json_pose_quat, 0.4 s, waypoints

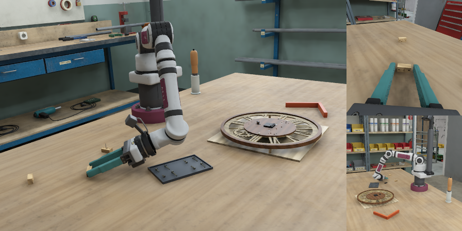R 204 -432 16, -64 -69 -35, -74 68 0, 40. Camera 939 -892 428, -65 69 -31, 74 67 -6
{"arm": {"position": [0.204, -0.432, 0.016], "rotation": [0.524, 0.330, -0.751, 0.228], "gripper": 0.040}}

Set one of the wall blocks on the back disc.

{"arm": {"position": [0.203, -0.432, 0.014], "rotation": [0.523, 0.331, -0.752, 0.229], "gripper": 0.000}}
